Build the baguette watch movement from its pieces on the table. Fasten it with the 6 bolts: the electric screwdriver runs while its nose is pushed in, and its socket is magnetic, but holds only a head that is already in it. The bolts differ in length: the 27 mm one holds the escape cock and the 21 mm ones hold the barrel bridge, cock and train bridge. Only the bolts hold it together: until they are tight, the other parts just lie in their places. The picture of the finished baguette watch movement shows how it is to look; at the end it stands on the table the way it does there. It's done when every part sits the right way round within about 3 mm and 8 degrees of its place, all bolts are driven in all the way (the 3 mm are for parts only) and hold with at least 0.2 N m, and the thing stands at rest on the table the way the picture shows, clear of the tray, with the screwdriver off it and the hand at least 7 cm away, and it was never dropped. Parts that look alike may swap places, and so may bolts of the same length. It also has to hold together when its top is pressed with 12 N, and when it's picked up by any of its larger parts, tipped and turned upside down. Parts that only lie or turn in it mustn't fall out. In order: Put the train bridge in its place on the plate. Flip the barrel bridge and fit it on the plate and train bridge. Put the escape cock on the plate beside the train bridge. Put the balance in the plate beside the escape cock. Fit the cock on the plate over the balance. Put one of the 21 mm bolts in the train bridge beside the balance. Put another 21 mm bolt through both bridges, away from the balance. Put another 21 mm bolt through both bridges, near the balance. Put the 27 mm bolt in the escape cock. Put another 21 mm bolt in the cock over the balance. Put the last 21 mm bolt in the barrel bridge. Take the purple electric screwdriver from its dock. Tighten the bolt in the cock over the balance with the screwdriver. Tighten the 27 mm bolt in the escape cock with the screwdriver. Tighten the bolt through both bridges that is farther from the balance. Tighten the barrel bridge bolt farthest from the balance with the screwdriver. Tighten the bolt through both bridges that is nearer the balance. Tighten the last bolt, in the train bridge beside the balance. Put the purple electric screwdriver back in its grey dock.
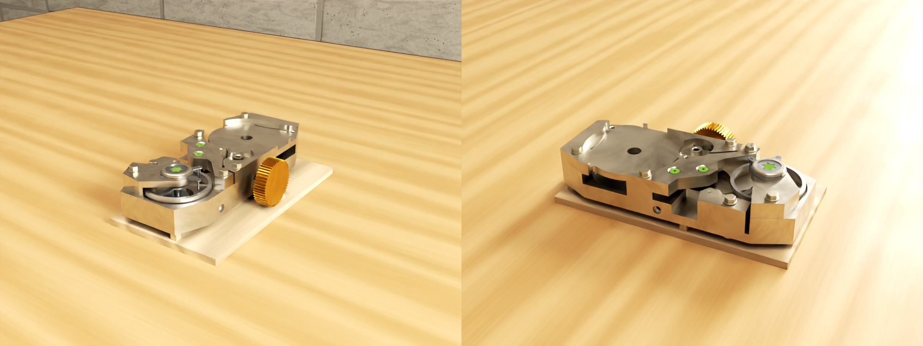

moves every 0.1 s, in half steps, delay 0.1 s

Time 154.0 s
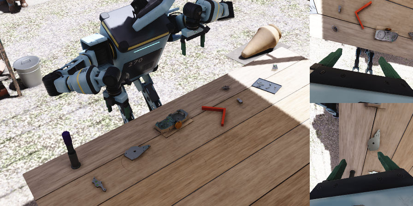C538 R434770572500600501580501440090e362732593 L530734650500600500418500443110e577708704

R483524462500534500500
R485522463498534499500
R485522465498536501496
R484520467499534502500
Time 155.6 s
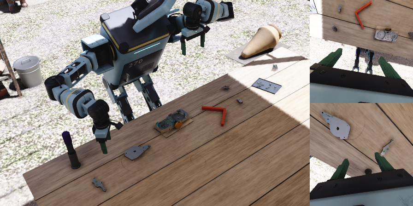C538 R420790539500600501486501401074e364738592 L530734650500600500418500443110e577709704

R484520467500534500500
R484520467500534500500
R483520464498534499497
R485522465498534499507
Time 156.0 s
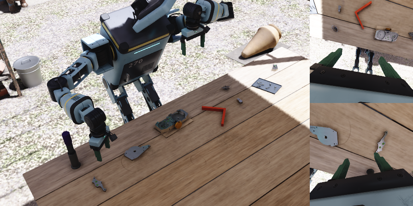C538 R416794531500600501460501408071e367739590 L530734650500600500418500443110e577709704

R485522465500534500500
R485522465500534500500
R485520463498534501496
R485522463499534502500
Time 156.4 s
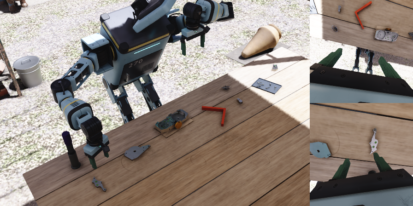C538 R413799523500600500437500422070e372741588 L530734650500600500418500443110e577709704

R485522465500534500495
R485520465498534499500
R484518467498532499500
R486516474499526502500
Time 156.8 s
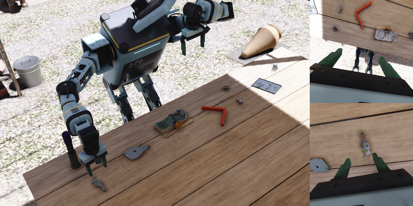C538 R410804516500600501419501441065e379743586 L530734650500600500418500443110e577709704

R493512481499518502500
R497508489500510500500
R497502495500504500503
R500500500
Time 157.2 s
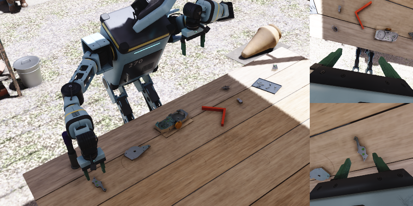C538 R408806513500600501414500449068e383744585 L530734650500600500418500443110e577709704

R500500500498500499496
R500500500
hold
hold
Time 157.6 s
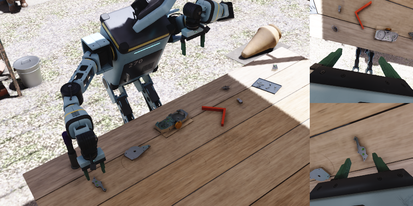C538 R409806513500600500414500449064e382744585 L530734650500600500418500443110e577709704

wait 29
R500508500500500500494
R500522500
R499534502499500502490
R499542502
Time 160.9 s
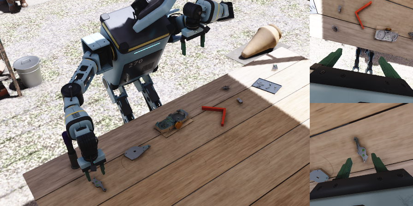C538 R408810513500600500414500449050e382746585 L530734650500600500418500443110e577709704

R502540501
R501534502
R499528502
R499526502
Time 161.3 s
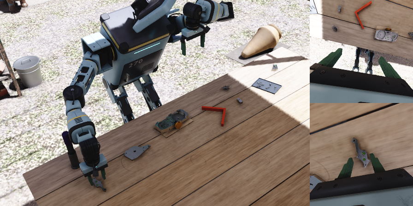C538 R409818514499600500414499449050e383750585 L530734650500600500418500443110e577709704

R500518500500500500503
R500512500
R501506498500500500496
hold
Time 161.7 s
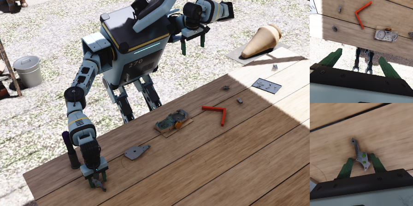C538 R409821513499600500414499449048e384751585 L530734650500600500418500443110e577709704

hold
hold
R500500500500500500460
R500500500500500500460
R500500500500500500465
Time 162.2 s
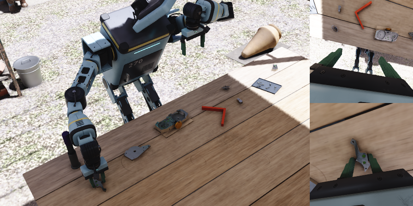C538 R409821513499600500414499449034e385751585 L530734650500600500418500443110e577709704

hold
hold
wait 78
R500488500
R502472501
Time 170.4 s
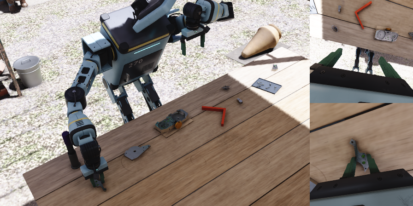C538 R409820513499600500414499449033e384751585 L530734650500600500418500443110e577709704

R505450505500502500500e481470501
R509436513500504500500
R525442530500506500500
R547462550500510500500
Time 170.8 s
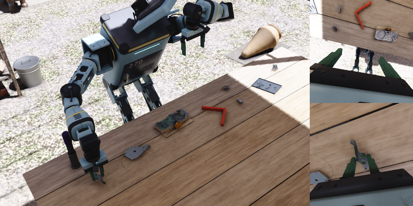C538 R412808517499600500413499451033e379744586 L530734650500600500418500443110e577709704

R559482566502514501500
R565490574502516499500
R568494576501516498500
R570496577500518500500
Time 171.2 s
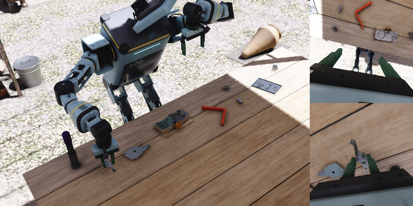C538 R425805532499600500408499461033e373743588 L530734650500600500418500443110e577709704

R570496577502518501500
R568496576502516499500e509494496
R568496578502516499500
R568494578502516501500
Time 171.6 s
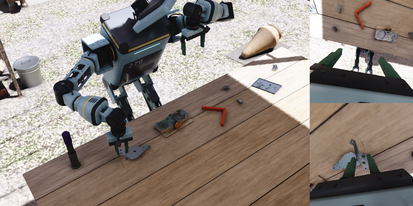C538 R440804549499600500403499474033e374742587 L530734650500600500418500443110e577709704

R566496578502516501500
R568494578501516498500
R568494576500516500500e539496488
R567496574502516501500
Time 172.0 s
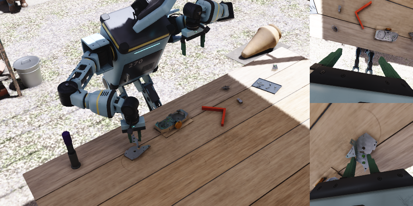C538 R455803567499600501401499486033e381742585 L530734650500600500418500443110e577709704

R568496572502516501500
R566496572502516501500
R567496574500516500500e560498491
R569496575501516498500
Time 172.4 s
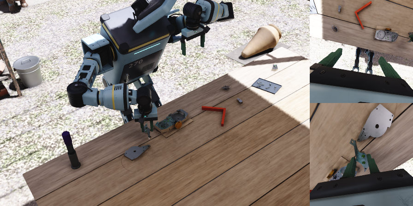C538 R469803583498600501400498498033e393742583 L530734650500600500418500443110e577709704

R569494575501516498500
R567494574502516501500
R567492574502516501500e579494501
R567496574500516500500
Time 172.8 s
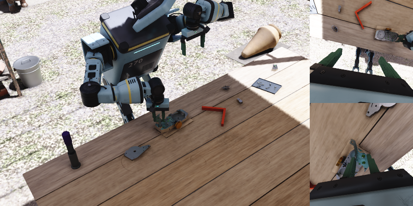C538 R484802600499600502401498511033e410742582 L530734650500600500418500443110e577709704

R556508563500512500500
R542522543500508500500
R523532523502506501500
R509530506
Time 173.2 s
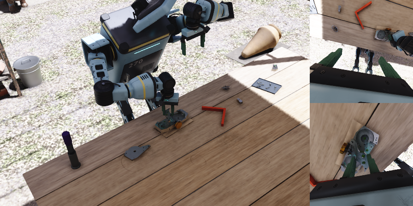C538 R494806610498600502402498518033e422745584 L530734650500600500418500443110e577709704

R502522501
R500514500
R499508502
R499506502
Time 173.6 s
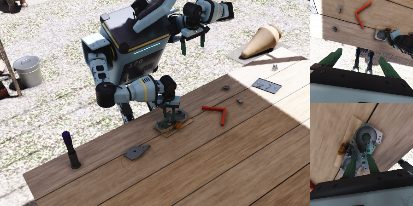C538 R494810610498600503402498518033e422747585 L530734650500600500418500443110e577709704

hold
hold
hold
hold
hold
hold
hold
R500500500
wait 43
R500500500498500499500
R502504501497502497500
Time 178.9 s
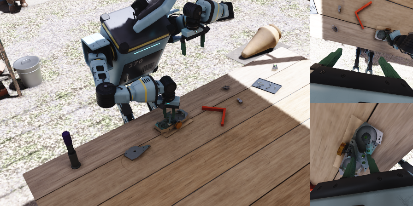C538 R494810610498600503402498518033e422747585 L530734650500600500418500443110e577709704

R502506501
R500506500
R500506500
R500504500498500499500
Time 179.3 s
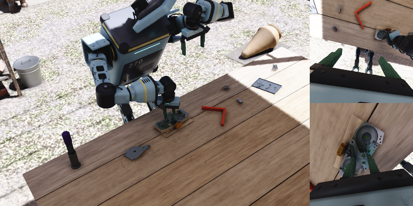C538 R494811610500600501402499519033e422748585 L530734650500600500418500443110e577709704

hold
R500500500
R499502502
hold
